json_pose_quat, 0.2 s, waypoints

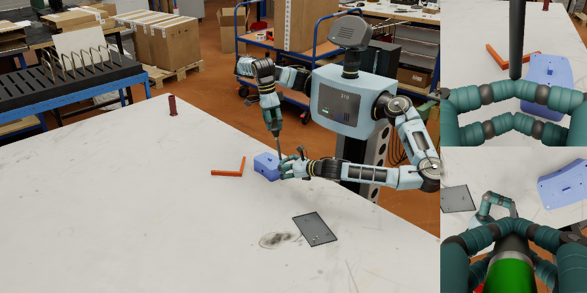R 446 -38 265, -2 24 -97, -54 -82 -19, 0, tips 20 -5 126, 19 5 126, -19 12 129, -19 -15 130. L 444 -6 106, 17 -94 -30, -98 -18 0, 0, tips 19 5 108, 19 -4 108, -19 -6 108, -19 5 109. Base. Camera 1352 833 929, -52 -69 -51, -78 63 -6
{"right": {"position": [0.446, -0.038, 0.265], "rotation": [0.112, -0.953, 0.277, 0.044], "gripper": 0.000, "thumb": [0.020, -0.005, 0.126], "index": [0.019, 0.005, 0.126], "middle": [-0.019, 0.012, 0.129], "ring": [-0.019, -0.015, 0.130]}, "left": {"position": [0.444, -0.006, 0.106], "rotation": [0.379, 0.617, -0.517, 0.456], "gripper": 0.000, "thumb": [0.019, 0.005, 0.108], "index": [0.019, -0.004, 0.108], "middle": [-0.019, -0.006, 0.108], "ring": [-0.019, 0.005, 0.109]}, "base": [0.000, 0.000, 0.000]}

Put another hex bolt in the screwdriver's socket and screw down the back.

{"right": {"position": [0.447, -0.037, 0.266], "rotation": [0.103, -0.915, 0.385, 0.058], "thumb": [0.018, 0.010, 0.117], "index": [0.019, -0.022, 0.107], "middle": [-0.019, -0.023, 0.104], "ring": [-0.019, 0.022, 0.104]}, "left": {"position": [0.444, -0.005, 0.106], "rotation": [0.376, 0.618, -0.519, 0.455], "gripper": 0.001, "thumb": [0.019, 0.001, 0.105], "index": [0.019, 0.003, 0.101], "middle": [-0.019, 0.003, 0.101], "ring": [-0.019, -0.004, 0.102]}}
